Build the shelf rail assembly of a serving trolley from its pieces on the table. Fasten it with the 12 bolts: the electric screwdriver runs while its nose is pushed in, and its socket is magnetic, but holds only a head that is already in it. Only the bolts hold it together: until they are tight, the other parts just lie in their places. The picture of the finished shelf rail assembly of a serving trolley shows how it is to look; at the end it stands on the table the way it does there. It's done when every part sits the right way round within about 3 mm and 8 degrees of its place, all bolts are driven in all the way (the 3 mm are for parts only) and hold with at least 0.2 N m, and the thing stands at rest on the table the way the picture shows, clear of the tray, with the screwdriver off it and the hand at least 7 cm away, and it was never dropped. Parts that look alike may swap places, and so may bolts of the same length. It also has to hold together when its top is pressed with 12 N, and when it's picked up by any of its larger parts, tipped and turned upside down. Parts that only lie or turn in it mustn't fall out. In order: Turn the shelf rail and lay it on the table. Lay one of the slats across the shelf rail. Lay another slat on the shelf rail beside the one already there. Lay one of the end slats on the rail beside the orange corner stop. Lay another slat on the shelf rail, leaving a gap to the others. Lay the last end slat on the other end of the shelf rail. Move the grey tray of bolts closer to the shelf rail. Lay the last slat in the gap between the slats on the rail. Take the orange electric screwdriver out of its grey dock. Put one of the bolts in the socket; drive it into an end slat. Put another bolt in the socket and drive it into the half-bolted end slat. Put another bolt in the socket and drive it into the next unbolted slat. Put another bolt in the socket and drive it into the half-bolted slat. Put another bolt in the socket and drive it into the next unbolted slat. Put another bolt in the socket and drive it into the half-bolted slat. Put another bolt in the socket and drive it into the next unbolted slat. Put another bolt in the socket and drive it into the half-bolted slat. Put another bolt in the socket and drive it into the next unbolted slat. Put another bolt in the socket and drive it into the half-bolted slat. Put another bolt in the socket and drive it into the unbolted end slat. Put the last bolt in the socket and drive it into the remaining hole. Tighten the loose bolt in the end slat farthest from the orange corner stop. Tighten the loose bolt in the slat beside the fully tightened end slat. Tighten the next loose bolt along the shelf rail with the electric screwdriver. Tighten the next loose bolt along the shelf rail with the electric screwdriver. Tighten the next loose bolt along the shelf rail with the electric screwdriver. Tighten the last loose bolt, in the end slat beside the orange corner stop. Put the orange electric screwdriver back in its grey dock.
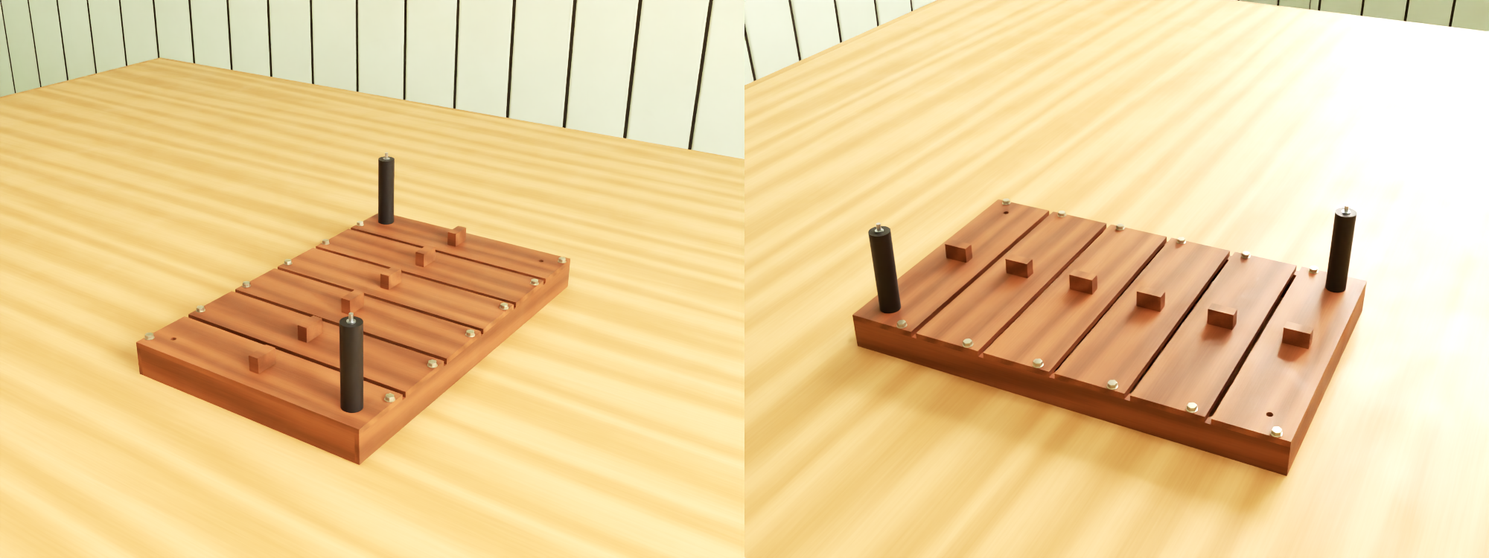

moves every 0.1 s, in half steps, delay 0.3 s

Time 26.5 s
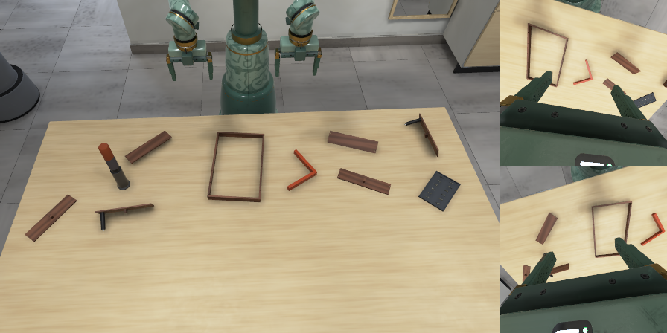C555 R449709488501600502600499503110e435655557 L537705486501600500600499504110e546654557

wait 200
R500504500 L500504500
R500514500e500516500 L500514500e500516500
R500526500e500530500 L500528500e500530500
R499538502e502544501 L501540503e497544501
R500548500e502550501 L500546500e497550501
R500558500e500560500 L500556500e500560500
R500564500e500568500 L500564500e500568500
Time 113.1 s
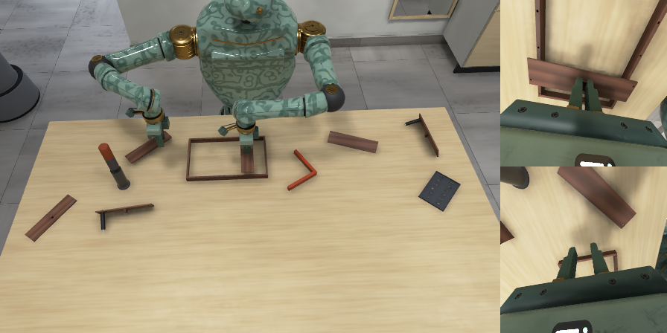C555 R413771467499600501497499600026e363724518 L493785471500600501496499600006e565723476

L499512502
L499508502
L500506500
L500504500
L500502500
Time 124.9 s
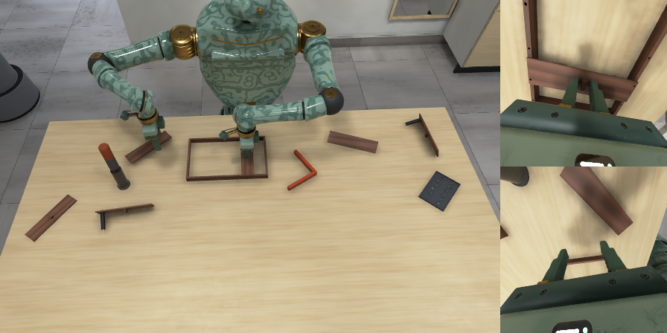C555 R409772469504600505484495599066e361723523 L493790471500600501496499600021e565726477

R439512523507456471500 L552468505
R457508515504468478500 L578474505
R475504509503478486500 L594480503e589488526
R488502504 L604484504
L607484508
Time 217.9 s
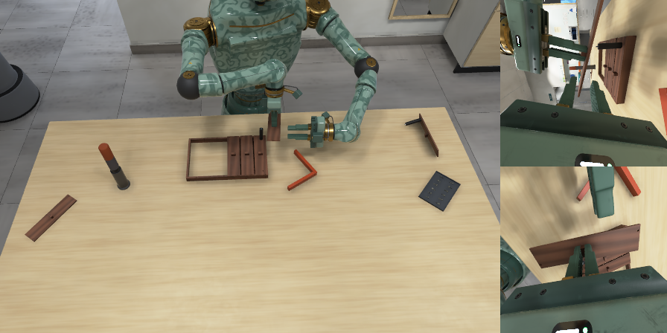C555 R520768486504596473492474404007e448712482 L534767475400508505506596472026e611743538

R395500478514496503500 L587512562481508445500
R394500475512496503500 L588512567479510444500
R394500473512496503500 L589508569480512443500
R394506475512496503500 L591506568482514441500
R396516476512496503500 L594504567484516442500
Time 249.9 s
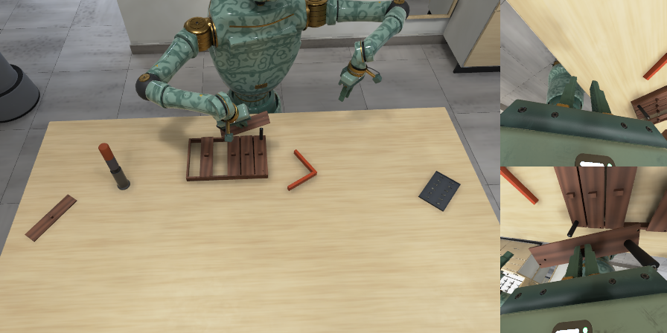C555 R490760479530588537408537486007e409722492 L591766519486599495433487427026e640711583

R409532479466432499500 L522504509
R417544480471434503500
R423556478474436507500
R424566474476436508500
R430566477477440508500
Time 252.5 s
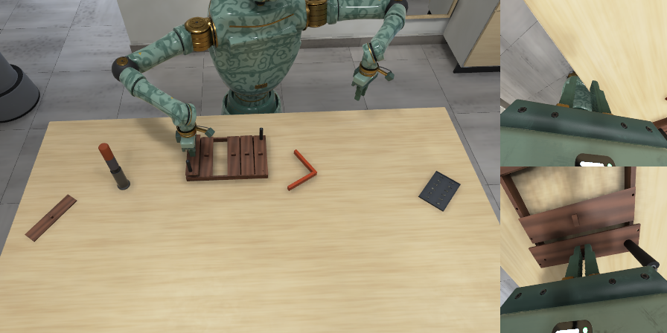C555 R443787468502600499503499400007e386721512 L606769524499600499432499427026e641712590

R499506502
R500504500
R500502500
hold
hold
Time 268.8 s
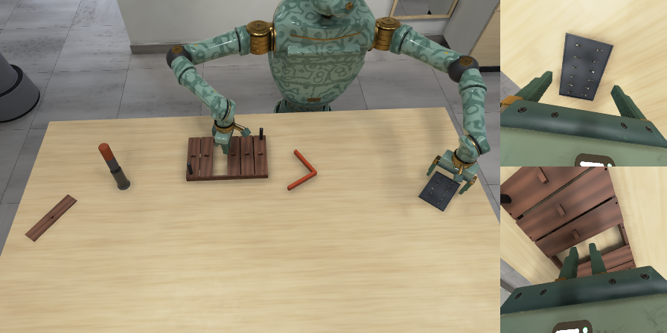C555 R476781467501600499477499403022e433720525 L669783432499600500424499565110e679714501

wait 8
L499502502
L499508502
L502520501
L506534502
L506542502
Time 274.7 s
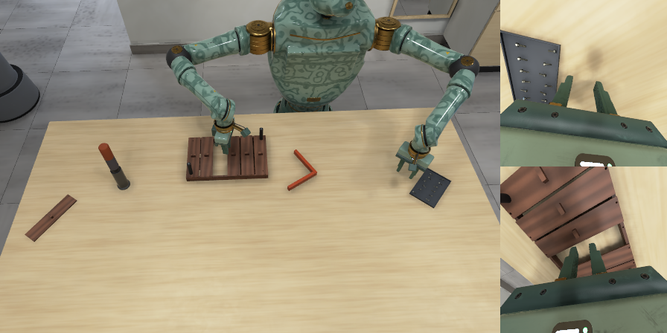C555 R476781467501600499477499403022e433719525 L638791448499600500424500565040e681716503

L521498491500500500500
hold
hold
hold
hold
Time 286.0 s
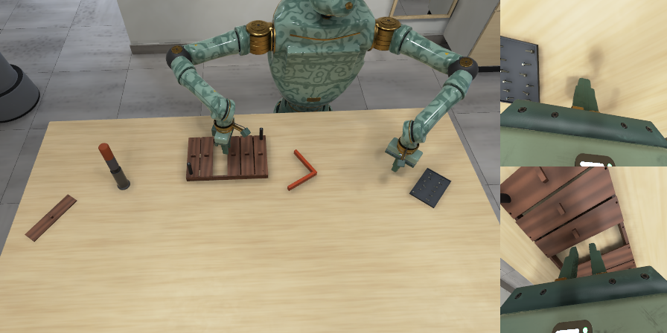C555 R476781467501600499477499403022e433719525 L632790451499600500424499565004e680716502

L590478456500500500537
L579478458
L555482470
L533488483
L514494493
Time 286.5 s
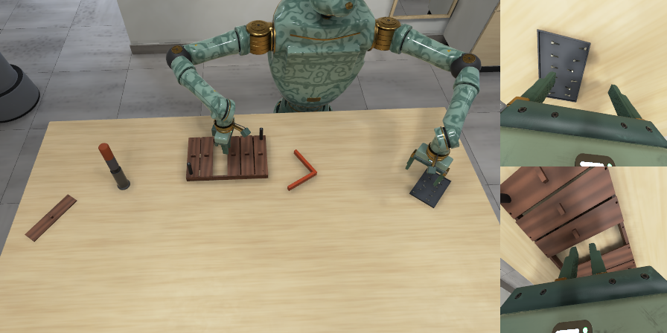C555 R476780467501600498477499403022e433719525 L654785440498600501424498565110e682714504

hold
hold
hold
hold
hold
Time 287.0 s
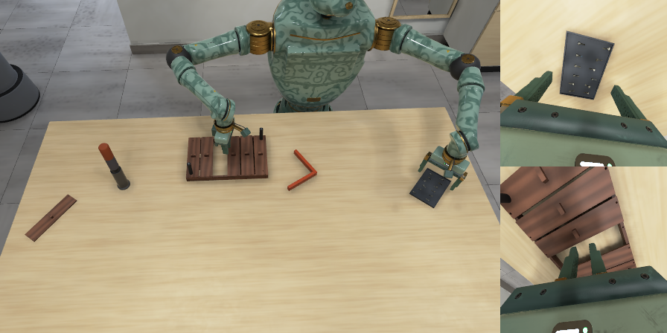C555 R476781467501600499477499403022e433719525 L662783436499600501424498565110e681714503

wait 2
L499500502
L500506500
L500514500
L500526500
L500536500
L500540500
L499540502
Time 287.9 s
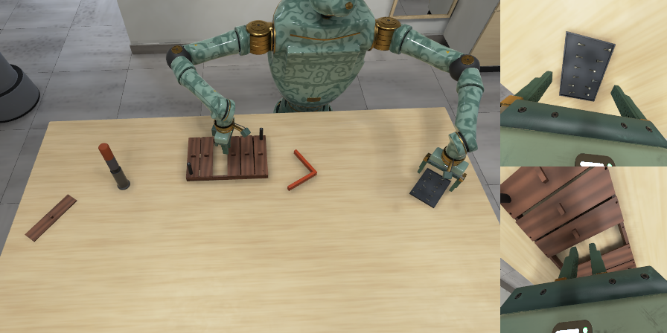C555 R476780467501600499477499403022e433719525 L662785435499600501424499565110e681714503

L500532500498498499500
L500524500
L500514500
L501508503
hold
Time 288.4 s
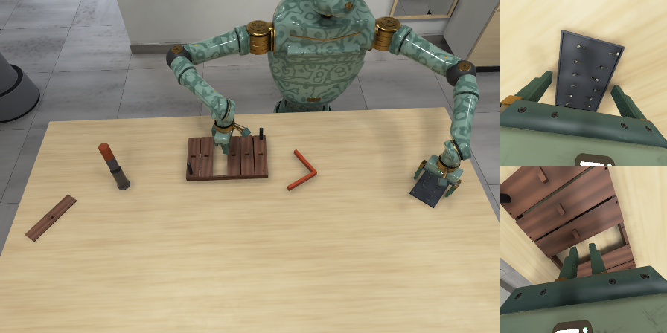C555 R476780467501600499477499403022e433720525 L662795435499600500423499564110e680720502

hold
L500500500500500500460
L500500500500500500460
L499500502500500500460
L499500502500500500490
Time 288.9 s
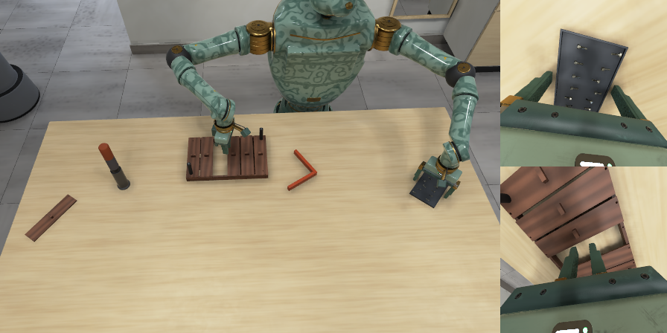C555 R476780467501600499477499403022e433719525 L662797435499600500423499564104e680721502

L499500502500500500490
L499500502500500500490
hold
hold
hold
L500500500500500500500
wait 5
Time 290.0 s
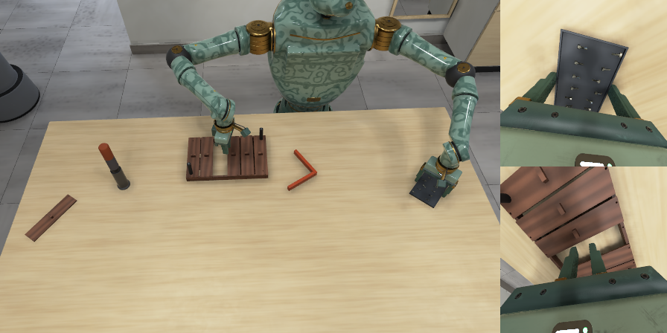C555 R476780467501600499477499403022e433719525 L662797435499600500424499565096e680721502

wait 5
L500498500
L500494500
L500486500
L498476499
L488470502
L477466510
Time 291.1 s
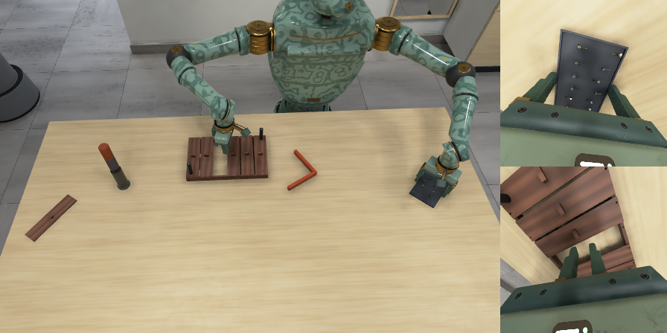C555 R476781467501600499477499403022e433720525 L662797435499600500424499565096e680721502

L460474521
L441482530
L433490534
L432492531
L434492530
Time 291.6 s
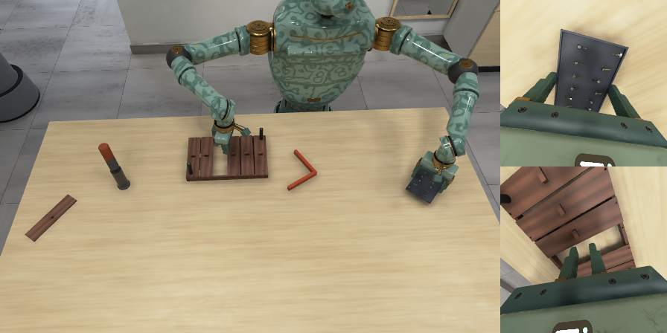C555 R476780467501600499477499403022e433719525 L656792438499600500423499564096e681718503

L433492534
L430492535e491492490
L427492538
L425492537
L425490537
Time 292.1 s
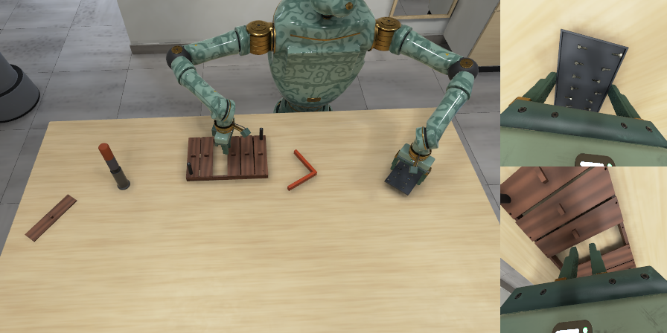C555 R476781467501600499477499403022e433719525 L638791446499600500423499564096e681717502

L425490537
L427490538
L429494539
L431496537502502501500
L431496537
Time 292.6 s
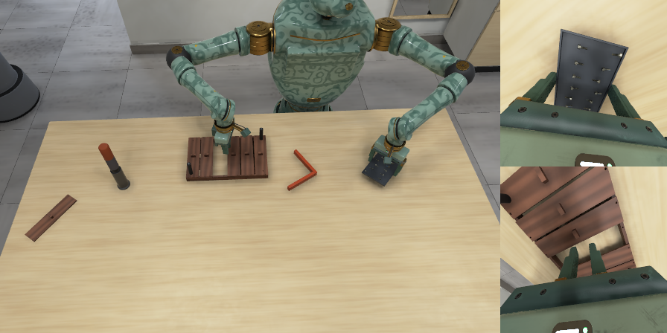C555 R476780467501600499477499403022e432720525 L619791456499600500423499564096e676716498

L431494537
L429494539
L427494538
L424492535
L425490533
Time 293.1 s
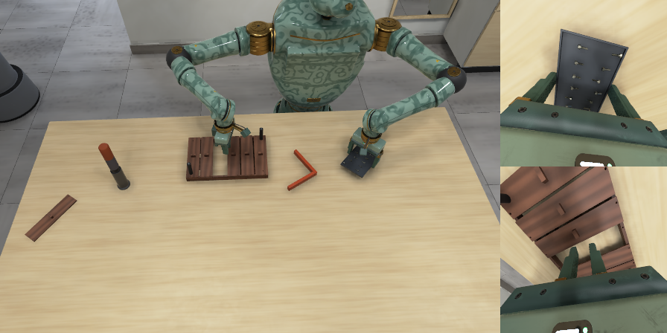C555 R476781467501600499477499403022e432720525 L600791466499600501424499565096e668718492

L432492531
L440498532
L453504527
L467508517
L481510510
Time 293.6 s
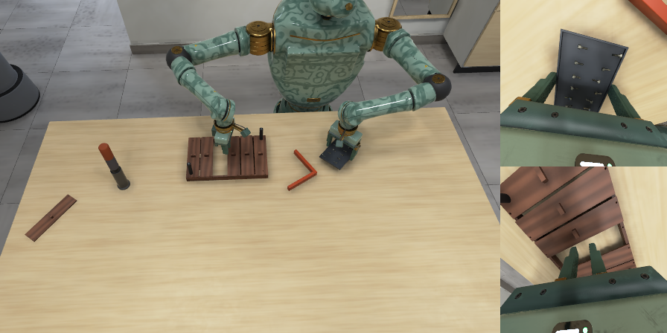C555 R476781467501600499477499403022e432720525 L581791474499600501424499565096e654719485

L491514505
L499512502
L502508501
L502502501
hold
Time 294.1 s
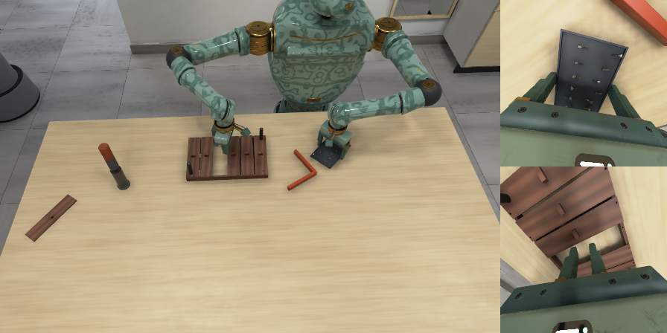C555 R476781467501600499477499403022e432720525 L575796478499600501424499565096e647723483

L502500501
hold
hold
hold
hold
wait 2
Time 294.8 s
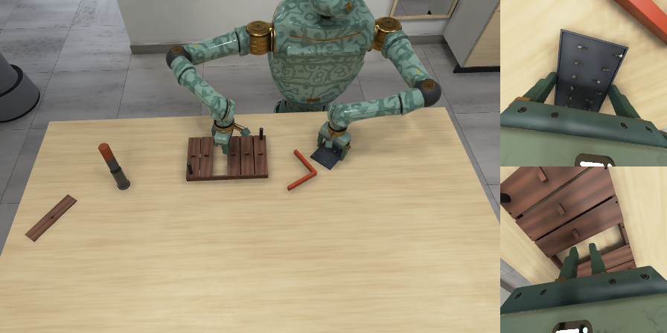C555 R476781467501600499477499403022e432720525 L575797477499600501424499565096e647724483

hold
hold
hold
hold
hold
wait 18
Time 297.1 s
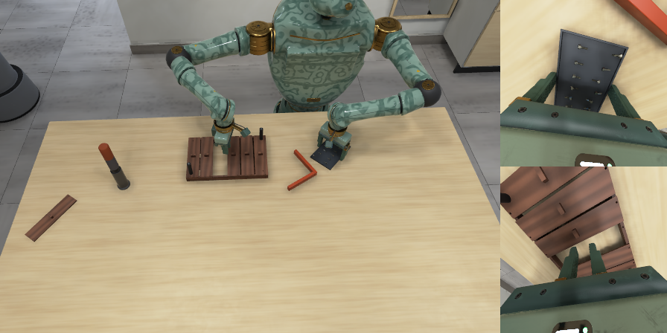C555 R476781467501600499477499403022e432720525 L575797477499600501424499565096e647724483

hold
hold
hold
hold
hold
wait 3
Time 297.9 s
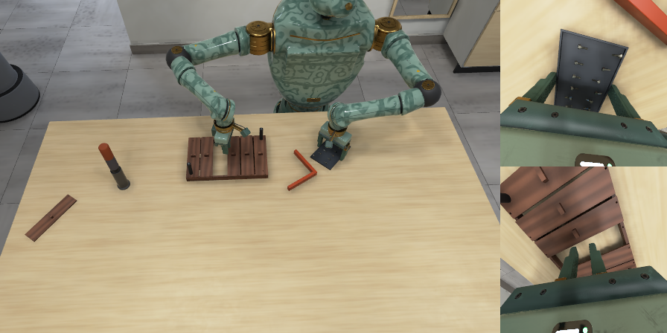C555 R476781467501600499477499403022e432720525 L575797477499600501424499565096e647724483

hold
hold
hold
hold
hold
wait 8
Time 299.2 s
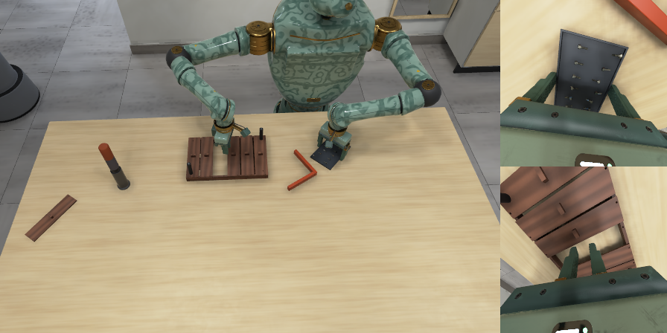C555 R476781467501600499477499403022e432720525 L575797477499600501424499565096e647724483

hold
hold
hold
hold
hold
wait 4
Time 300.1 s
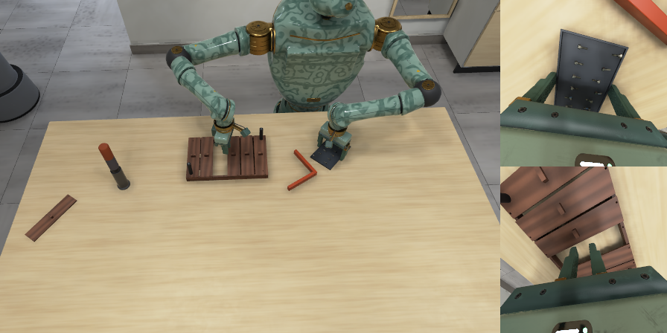C555 R476781467501600499477499403022e432720525 L575797477499600501424499565096e647724483

hold
hold
hold
hold
hold
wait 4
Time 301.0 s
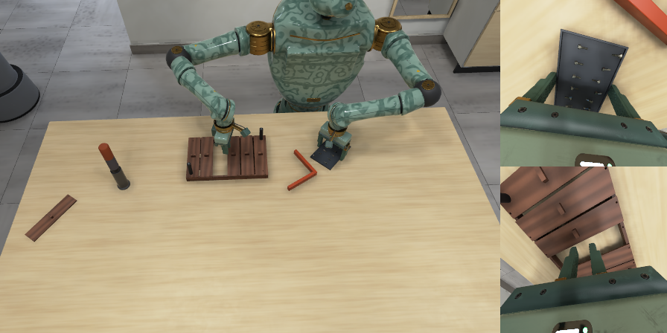C555 R476781467501600499477499403022e432720525 L575797477499600501424499565096e647724483

hold
hold
hold
hold
hold
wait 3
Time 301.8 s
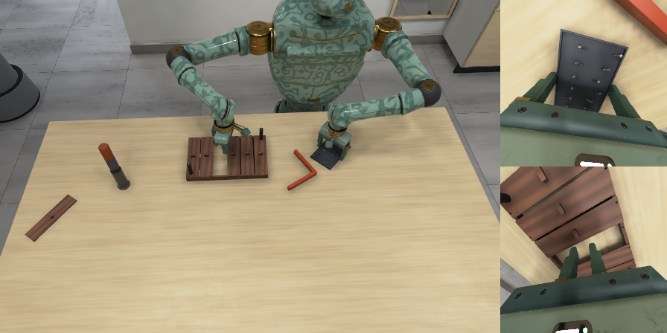C555 R476781467501600499477499403022e432720525 L575797477499600501424499565096e647724483

hold
hold
hold
hold
hold
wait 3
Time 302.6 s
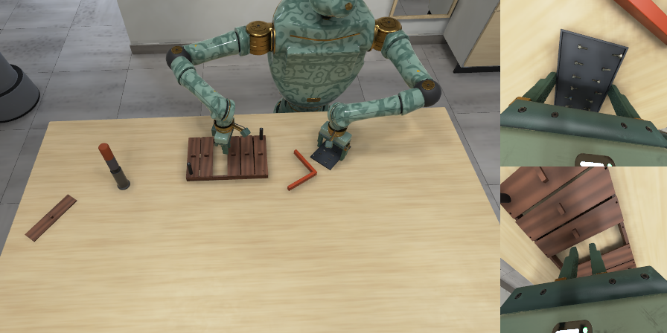C555 R476781467501600499477499403022e432720525 L575797477499600501424499565096e647724483

hold
hold
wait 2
R500498500500502500500 L501504503500500500514
R496494499500510500500
R489488496500522500504
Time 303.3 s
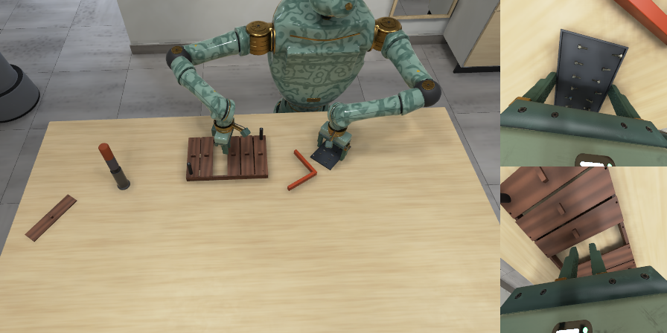C555 R476781467501600499477499403022e432720525 L575797477499600501424499565096e647724483

R480482492500540500500 L499498502
R475478488500556500500 L501490503
R467472485500570500500 L501478503
R460466482499582502500 L501468503
R456462481499588502500 L499450502
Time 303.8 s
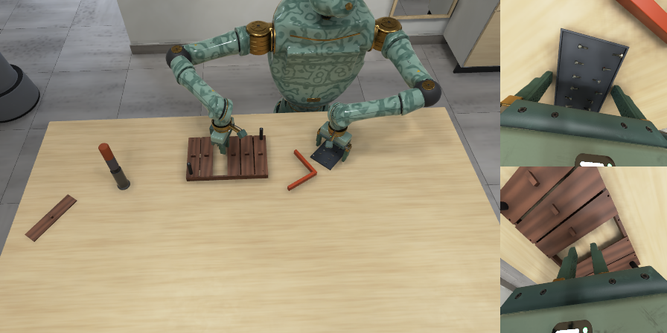C555 R474778466501600499462499408026e432720526 L575797478499600501424499565110e647724483

R456460481499586502500 L499434502
R458460481500582500500 L500416500
R461462480500582500500 L499406497
R460462482499584502500e502486494 L501412498
R458460481499586502500 L502426501
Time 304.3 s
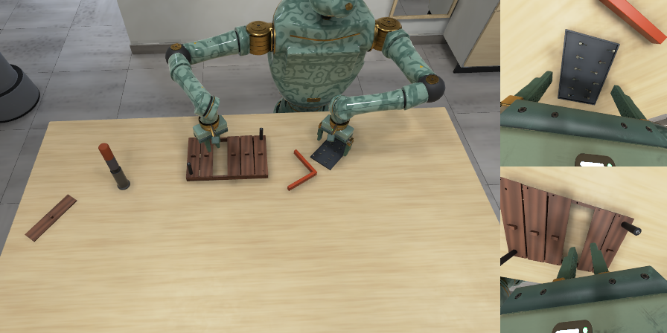C555 R463770460499600499410499457026e432718527 L575786478499600501424499565110e648718483

R457458483499586502500 L503446503
R457462483499586502500 L501466503
R460464482499584502500 L502484501
R464464482500582500500
R462460481500582500500
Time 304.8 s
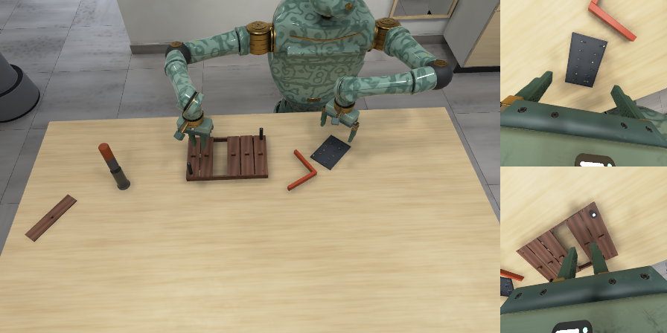C555 R451759454499600499406499534026e433716525 L575766478499600501424499565110e649705485

R460460482499584502500
R460462482499584502500
R462464481500582500500
R463464479500582500500e517472474
R461464478500584500500
